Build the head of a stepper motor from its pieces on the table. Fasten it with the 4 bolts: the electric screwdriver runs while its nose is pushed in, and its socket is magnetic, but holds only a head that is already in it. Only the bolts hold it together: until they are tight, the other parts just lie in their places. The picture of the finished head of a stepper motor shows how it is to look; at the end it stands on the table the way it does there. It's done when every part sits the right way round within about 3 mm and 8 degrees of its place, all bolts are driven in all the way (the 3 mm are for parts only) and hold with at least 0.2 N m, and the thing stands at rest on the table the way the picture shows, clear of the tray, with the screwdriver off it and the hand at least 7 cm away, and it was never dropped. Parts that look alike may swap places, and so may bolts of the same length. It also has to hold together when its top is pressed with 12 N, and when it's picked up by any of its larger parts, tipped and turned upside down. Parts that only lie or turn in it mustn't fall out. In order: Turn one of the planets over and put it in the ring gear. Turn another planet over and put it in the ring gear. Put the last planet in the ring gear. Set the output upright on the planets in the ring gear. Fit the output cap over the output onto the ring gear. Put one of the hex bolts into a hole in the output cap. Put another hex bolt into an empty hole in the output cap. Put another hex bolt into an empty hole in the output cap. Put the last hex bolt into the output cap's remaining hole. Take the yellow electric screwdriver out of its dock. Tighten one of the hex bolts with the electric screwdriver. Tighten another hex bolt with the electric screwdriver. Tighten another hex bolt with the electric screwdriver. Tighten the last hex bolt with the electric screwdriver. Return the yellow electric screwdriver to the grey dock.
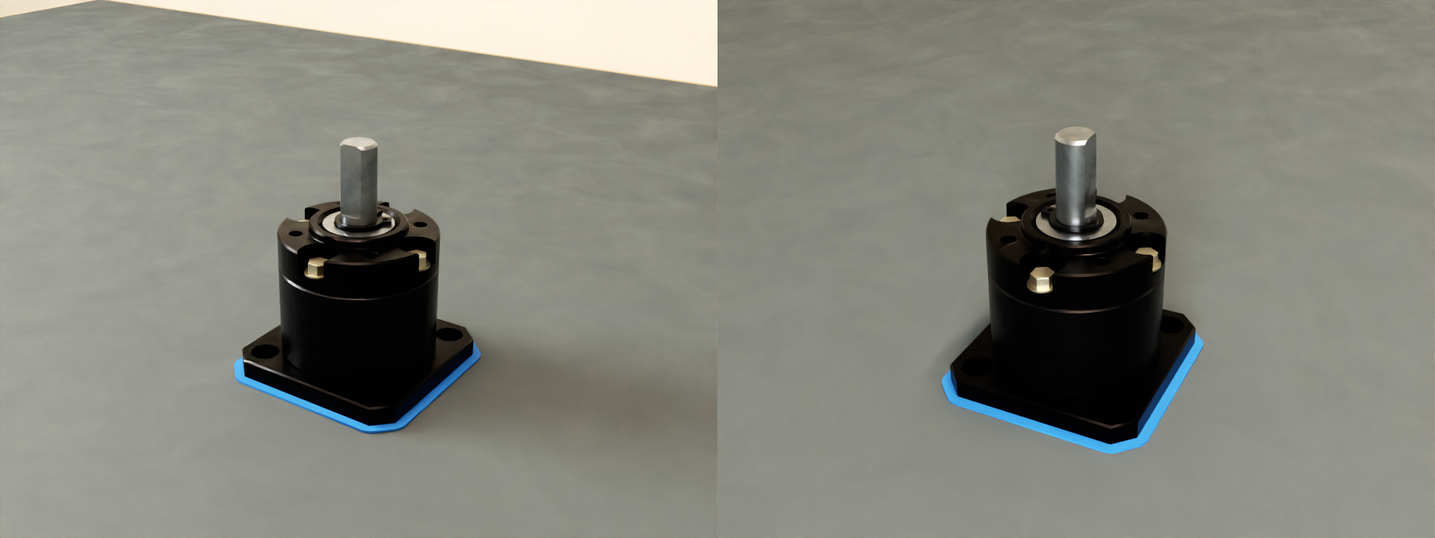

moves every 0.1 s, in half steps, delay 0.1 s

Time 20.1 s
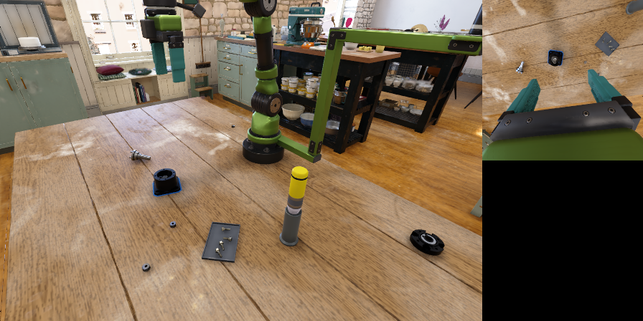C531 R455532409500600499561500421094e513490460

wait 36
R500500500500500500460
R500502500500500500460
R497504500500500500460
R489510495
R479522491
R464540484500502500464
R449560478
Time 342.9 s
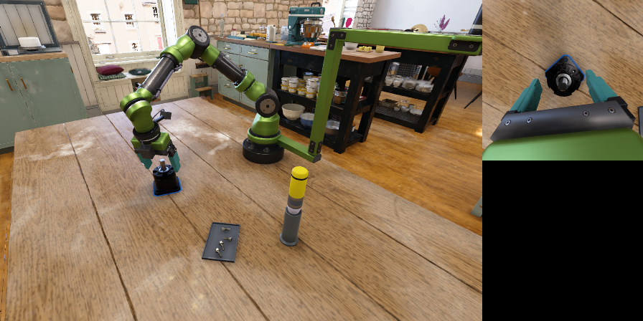C531 R439601414506596526598499481087e463517463

R501460502464500509500
R501472502470500507500
R500484500481500504500
R500492500491500501500
hold
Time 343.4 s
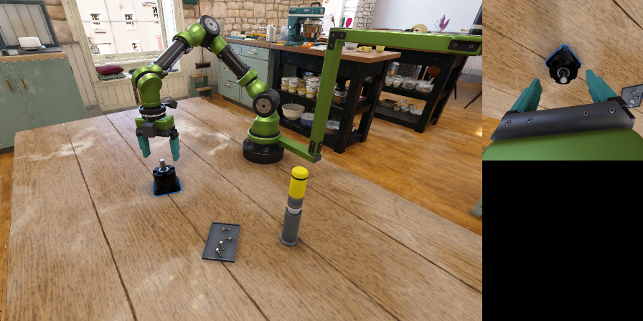C531 R439593414500600500598500481087e470511480

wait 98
R500500500500500500508
hold
R503498498
R511494487
R521490475
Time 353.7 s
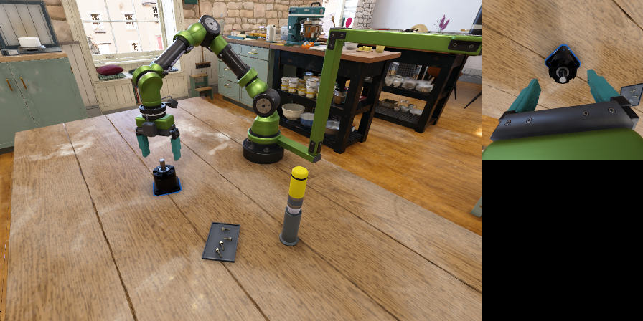C531 R440592413500600500598500480094e471510481

R534484458500502500500
R546480444
R555482433499504498500
R563488427
R565498426500504500500
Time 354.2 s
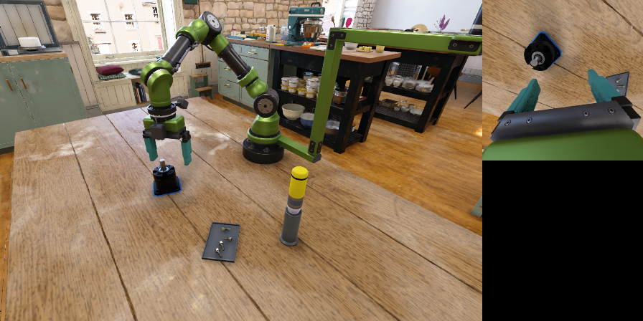C531 R452588399501600500598499478094e472508472

R565506426500504500500e492508441
R562514425
R560520427500504500500
R560528427
R560536427497502500500e494530430
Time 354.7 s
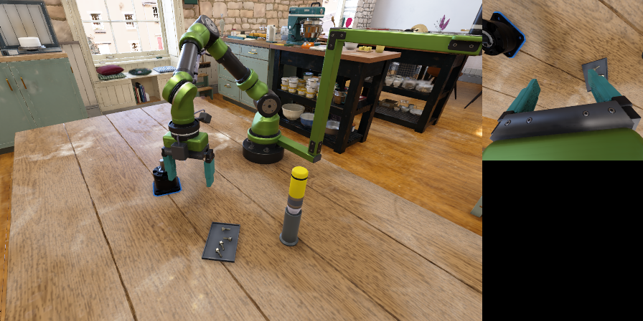C531 R469591379500600500597500475094e471510455

R560542432497504500500
R556546437
R552548443500502500500
R545546450e502538442
R532536462497502500500
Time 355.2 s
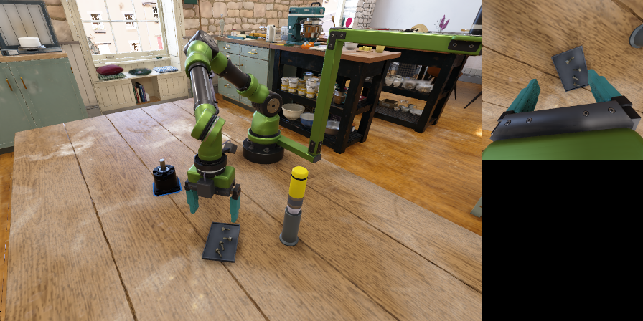C531 R485604361500600500596500472094e472519435

R521524475
R512512486
R504504495500500500500
hold
R500500500
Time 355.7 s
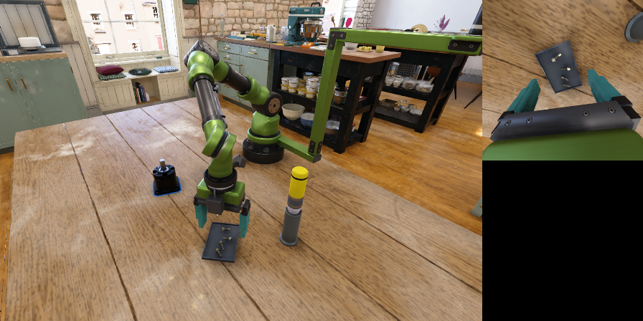C531 R489608356501600500596499471094e473524428

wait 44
R500500500500500500460
R499502498500498500460
R498502494500492500460
R496502491502482499500
R491502484504470499500
R487504475504454499460
R486502473506442501470
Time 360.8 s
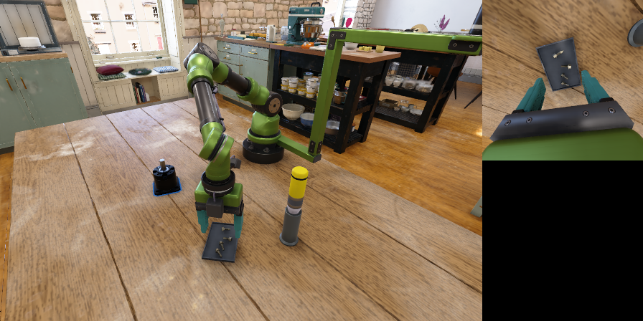C531 R488609354501600501599499485065e473526425

R484502475506436501500
R484502477506434501500e508522474
R484502485507432503500
R487502492505432504500
R490502503505432504500
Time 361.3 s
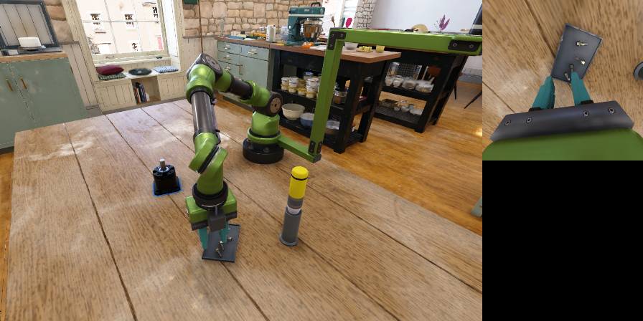C531 R484609348497600507590499544035e476531418

R494502512505432506500e497494507
R496502522505432506500
R501502532504432505500
R504502539502432506500
R506504543502434506500e485474538
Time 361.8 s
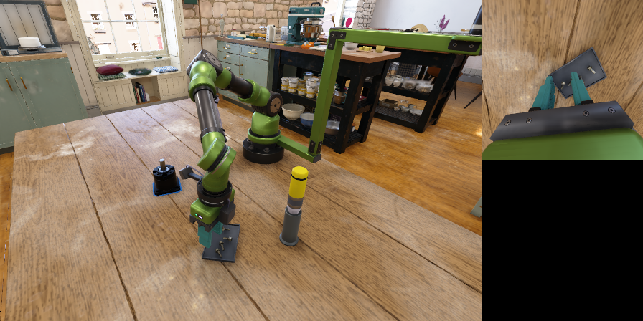C531 R482610352488599506544500590035e475528421

R507504544502438506500
R509508540502446506500
R509514533501460504500
R508516521501476502500
R503516510500488500500
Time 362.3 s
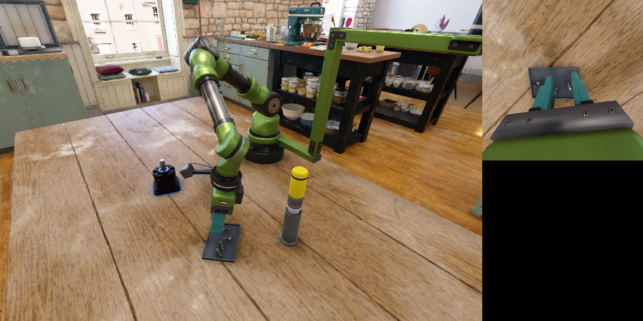C531 R484612362481598499494500600035e473522430

R500514503
hold
R500502500
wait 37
R500500500500500500483
hold
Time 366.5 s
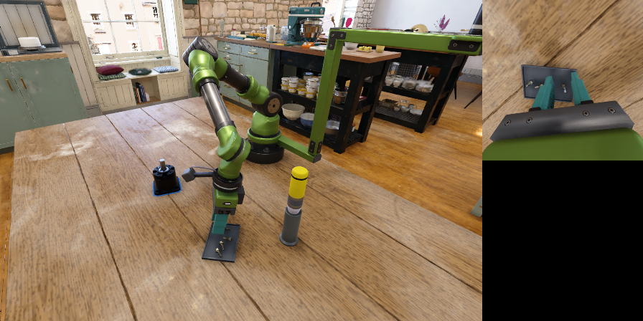C531 R485615365481598497486500599035e472522431

hold
hold
hold
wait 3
R500504500
R502508499
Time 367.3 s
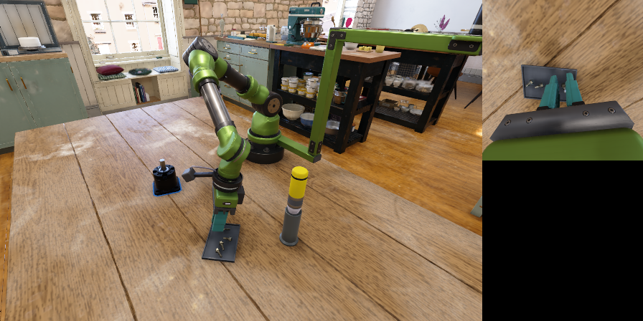C531 R485615365481598497486500599018e472522431

R502512499
R500514500e494514495
R500514500
R500508500
R500504500
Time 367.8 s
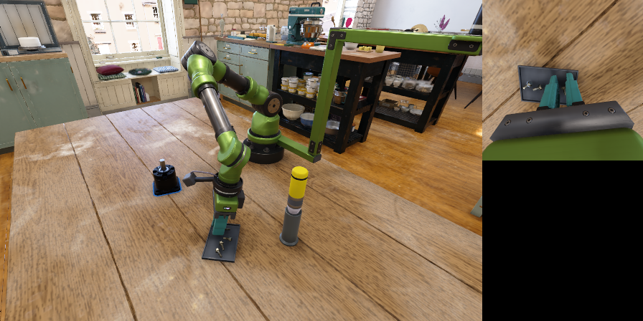C531 R485618364481598497486500599018e471525430

hold
R500500500500500500483
hold
hold
hold
hold
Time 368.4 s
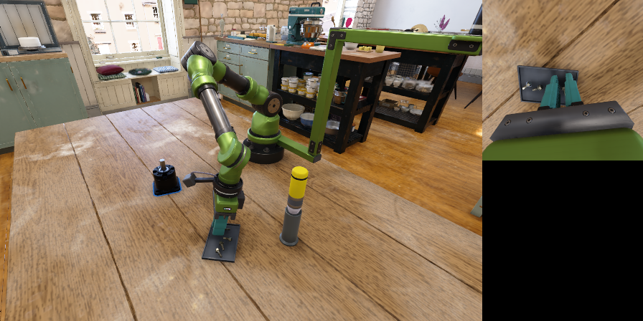C531 R485619364481598497486500599009e471525429

hold
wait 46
R500496500
R498488501501500502500
R498480501500500503500
R494472505498502511500
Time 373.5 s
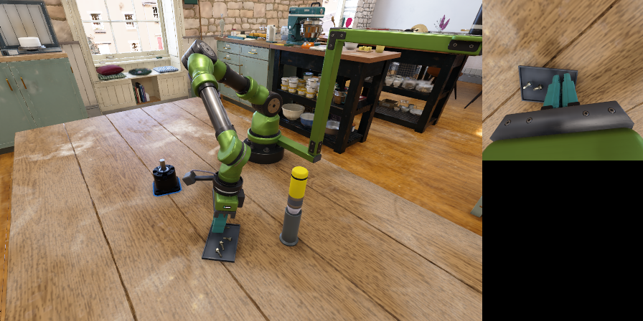C531 R485617365480598497486500599008e471524430

R485468511496502522500
R478470521497500540500
R469472529494500554500e555456490
R464474536493502562500
R460476541492504567500
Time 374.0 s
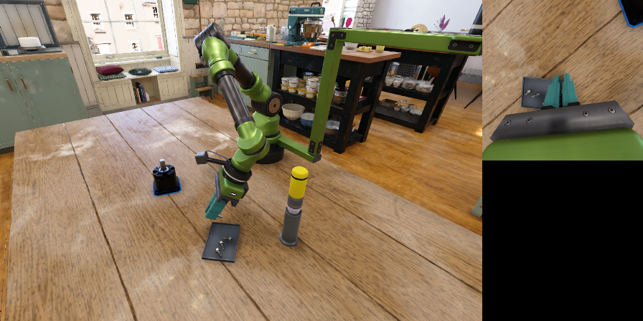C531 R479609370448585494487500599008e480514430

R458474545492502570500
R458470550494502571500e554504456
R455466557493504569500
R454464566494504566500
R452464574495504558500
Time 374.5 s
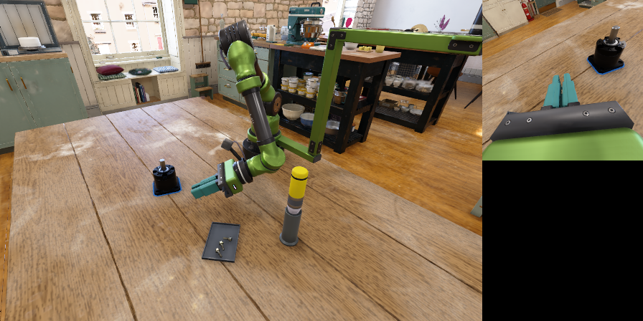C531 R466601384407535491490499600008e497512420

R452464577495504548500
R454474566497504534500
R460488551500504520500
R469498532500502510500e506510488
R479502512501502504500
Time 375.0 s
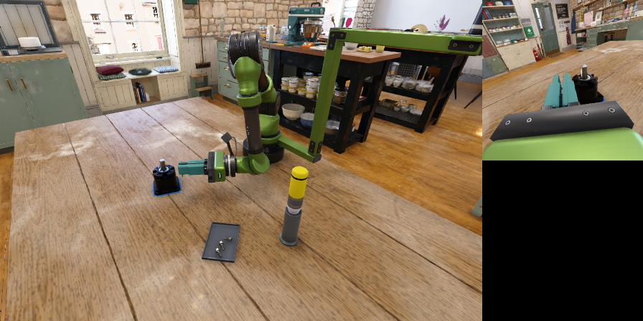C531 R454594402400502493493499600008e502516413

R491504504e508504494
hold
hold
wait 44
R498500501
R496500508
